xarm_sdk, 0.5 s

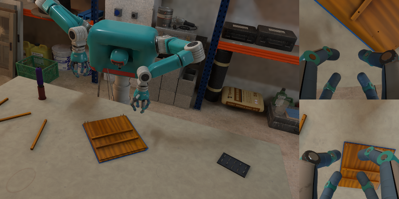R 435 -132 291, 0 0 -100, -1 100 0, 38, tips 0 -25 123, 26 0 123, 0 26 123, -26 0 123. L 423 206 131, 0 0 -100, 53 -85 0, 42, tips 0 27 123, 28 0 123, 0 -28 123, -28 0 123. Base. Camera 1559 351 915, -84 -7 -53, -16 98 12
right.set_servo_cartesian([435.4, -132.0, 290.7, 179.7, 0.0, -179.4])
right.set_gripper_position(254)
right.move_thumb(0.0, -25.3, 123.5)
right.move_index(25.9, 0.0, 123.2)
right.move_middle(0.0, 25.8, 123.1)
right.move_ring(-25.6, 0.0, 123.4)
left.set_servo_cartesian([423.3, 206.4, 131.0, 179.8, 0.2, 31.9])
left.set_gripper_position(282)
left.move_thumb(0.0, 27.3, 123.2)
left.move_index(27.8, 0.0, 122.9)
left.move_middle(0.0, -27.9, 123.0)
left.move_ring(-27.6, 0.0, 123.4)
base.move(0.0, 0.0, 0.0)

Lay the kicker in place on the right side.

right.set_servo_cartesian([432.3, -140.4, 289.9, 179.8, -0.1, -180.7])
right.move_index(25.8, 0.0, 123.2)
right.move_middle(0.0, 25.9, 123.6)
right.move_ring(-25.7, 0.0, 123.5)
left.set_servo_cartesian([428.8, 198.6, 130.6, 179.9, 0.4, 30.2])
left.set_gripper_position(284)
left.move_thumb(0.0, 28.0, 123.2)
left.move_ring(-27.6, 0.0, 123.5)
base.move(-2.0, 0.0, 0.0)
